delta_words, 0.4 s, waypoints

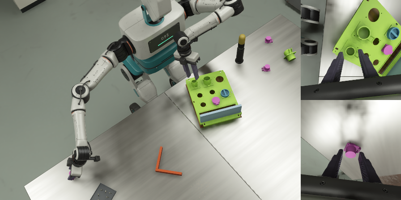R -631 1630 601, -50 87 -3, 3 -2 -100, 44. L 17 1554 1089, 18 96 -20, 80 -26 -54, 41. Base. Camera 1663, -12 85 52, 99 14 0

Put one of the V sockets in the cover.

R right 0 close 28 L right 0 B500500500
